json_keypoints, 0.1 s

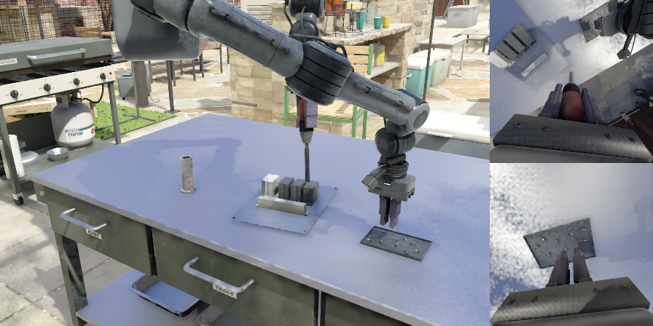R 534 -174 58, 3 3 -100, -77 64 -1, 13. L 339 -92 286, 1 -26 -97, 28 -93 25, 35. Base. Camera 212 -1180 601, -2 93 -36, 100 1 -3
{"right": {"points": [530.7, -177.5, 177.7, 546.8, -184.8, 57.9, 521.4, -163.9, 57.7]}, "left": {"points": [337.8, -61.1, 401.7, 347.2, -117.3, 292.5, 331.7, -66.2, 278.8]}, "base": [0.0, 0.0, 0.000]}

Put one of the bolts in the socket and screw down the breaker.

{"right": {"points": [520.6, -182.1, 161.3, 535.6, -187.6, 41.5, 513.3, -168.7, 41.4]}, "left": {"points": [338.1, -60.7, 402.5, 344.0, -105.2, 290.2, 335.5, -77.3, 282.7]}, "base": [0.0, 0.2, 0.000]}
